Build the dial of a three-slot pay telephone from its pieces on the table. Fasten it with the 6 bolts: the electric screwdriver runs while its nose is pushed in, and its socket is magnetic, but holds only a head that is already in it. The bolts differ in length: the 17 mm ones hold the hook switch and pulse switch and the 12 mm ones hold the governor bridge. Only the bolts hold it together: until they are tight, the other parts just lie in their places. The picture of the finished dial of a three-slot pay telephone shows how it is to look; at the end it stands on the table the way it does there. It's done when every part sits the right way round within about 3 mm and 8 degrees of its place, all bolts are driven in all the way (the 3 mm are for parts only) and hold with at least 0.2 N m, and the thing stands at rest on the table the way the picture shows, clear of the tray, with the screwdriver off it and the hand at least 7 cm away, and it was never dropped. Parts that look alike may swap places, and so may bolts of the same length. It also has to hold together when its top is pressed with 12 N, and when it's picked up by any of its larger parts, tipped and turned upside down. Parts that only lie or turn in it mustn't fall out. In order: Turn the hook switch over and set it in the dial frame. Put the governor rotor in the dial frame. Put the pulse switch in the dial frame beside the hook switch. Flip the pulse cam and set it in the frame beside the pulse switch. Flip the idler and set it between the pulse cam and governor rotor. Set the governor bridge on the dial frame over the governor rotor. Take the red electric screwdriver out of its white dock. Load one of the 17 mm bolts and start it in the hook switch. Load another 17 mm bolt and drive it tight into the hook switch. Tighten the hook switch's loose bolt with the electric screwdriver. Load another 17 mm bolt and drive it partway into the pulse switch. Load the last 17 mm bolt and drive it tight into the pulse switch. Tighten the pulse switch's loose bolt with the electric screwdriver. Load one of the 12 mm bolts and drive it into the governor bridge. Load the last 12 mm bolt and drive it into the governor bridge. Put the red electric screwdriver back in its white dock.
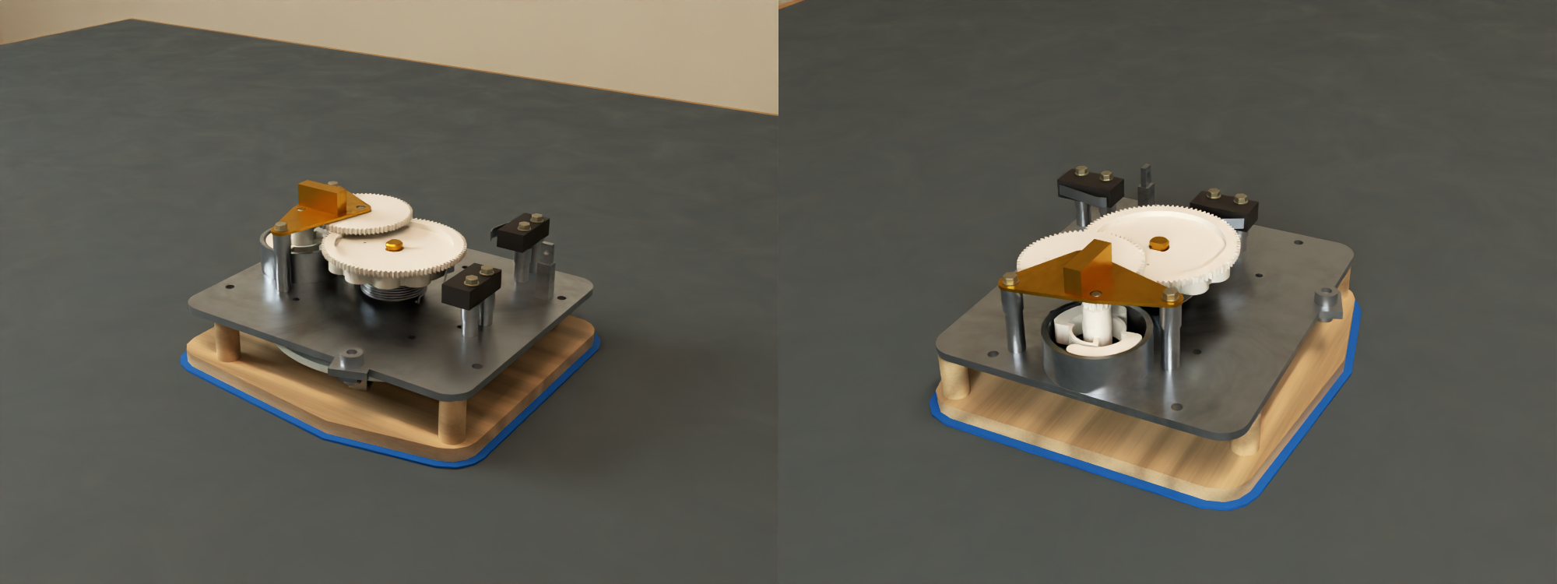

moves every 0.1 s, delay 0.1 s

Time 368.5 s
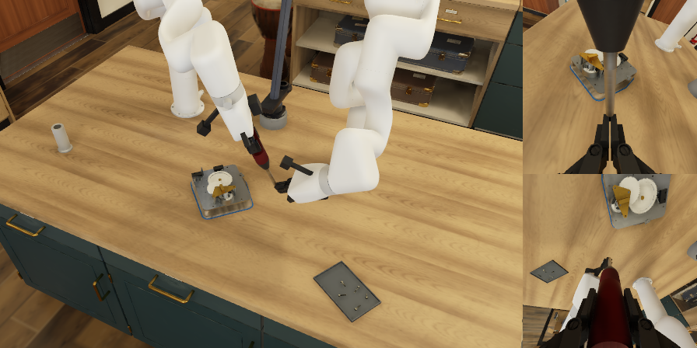C543 R495675471533594513491490599036e440619564 L514718475431557543536475590002e579605518

R499495500
R496491500
R493487500499499500500
R488487502498496500500 L500500500500500501500
R482490505497492501500 L500499499501499503500
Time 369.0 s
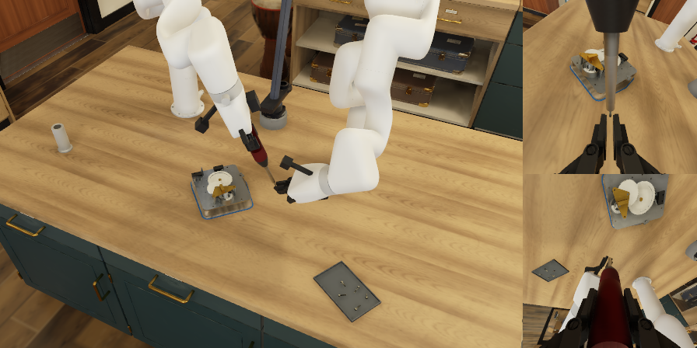C543 R494672471532594512490491599036e439619564 L514718475431557543536475590008e579605518

R473493510495487503500 L501499498503498506500
R467498517493482504500 L502498498504497510500
R464499520492479505500 L502496499505496513500
R463500522492478505500 L502495498505496514500
R466500523493478505500 L503496497505496514500
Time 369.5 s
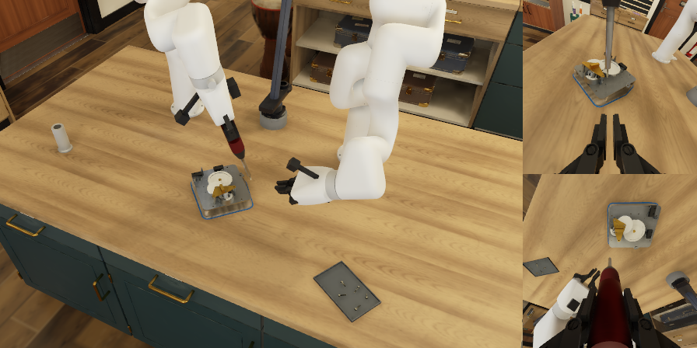C543 R479669478524597509463500593036e435611575 L515717475421544543535475590008e582607513

R466499524493477506500 L503496498506496515500
R467498525494476506500 L503497499505497513500
R468498527495476507500 L502498499503498509500
R469498526495478507500 L501499499502499505500
R473500525496479506500 L500499500
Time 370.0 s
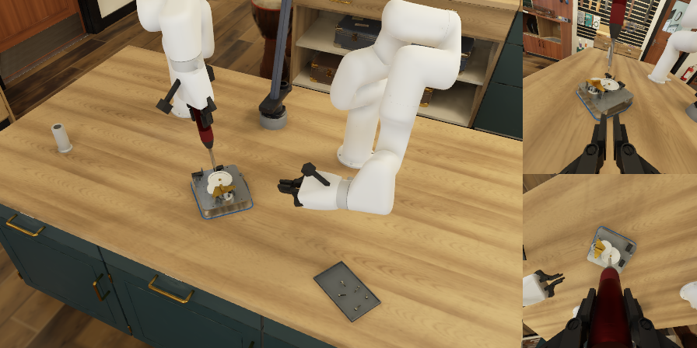C543 R460670492509599504426504567036e434604594 L516715474411521541535476590008e589612503

R476503522497482506500
R484506514499488504500
R493509508500492502500
R497511502500497501500
R500510500 L500500500
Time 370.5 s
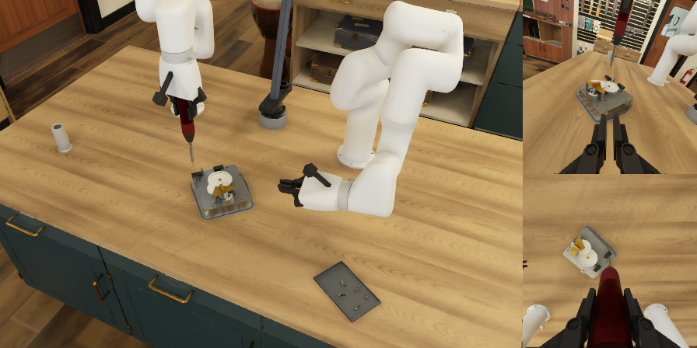C543 R450673501500600501410500543036e434603606 L516715474411519541536475590008e590613502

R501506500
R501503500
hold
hold
hold
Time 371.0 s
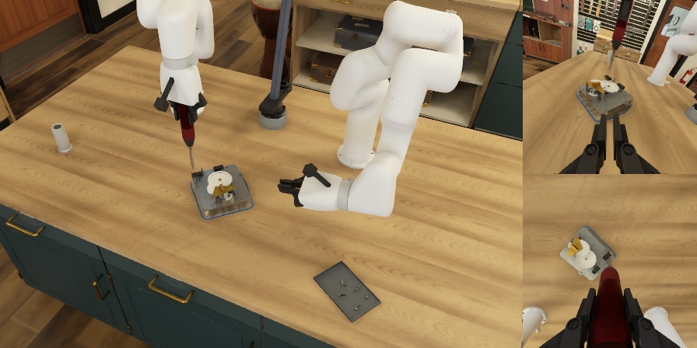C543 R450676501500600500410500543036e434603606 L516715474411519541536475590008e590613502

hold
hold
hold
hold
hold
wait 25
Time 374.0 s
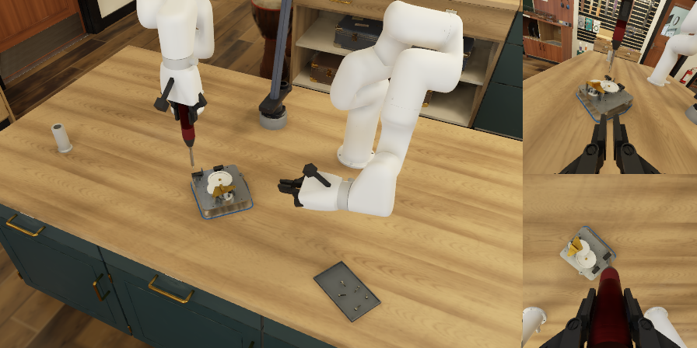C543 R450676501500600500410500543036e434603606 L516715474411519541536475590008e590613502

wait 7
R500499500
R500501500
R500502500
R501503499
R501502499
